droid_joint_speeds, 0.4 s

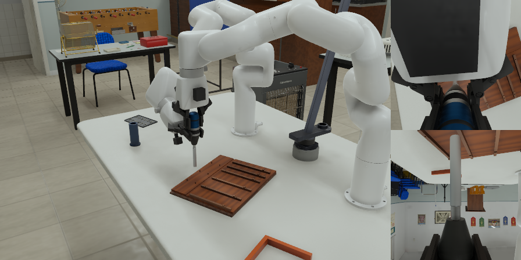R joints 49 19 -43 126 91 87 40, 484 -36 201, -9 96 -25, -100 -9 0, 37. L joints 26 17 17 93 -5 71 -46, 483 -31 246, -1 0 -100, -100 0 1, 37. Camera 1018 978 688, -44 -81 -39, -88 48 -3

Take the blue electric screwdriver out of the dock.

[0.00, 0.00, 0.00, 0.00, 0.00, 0.00, 0.00, 0.33, 0.00, 0.00, 0.00, 0.00, 0.00, 0.00, 0.00, 0.69]
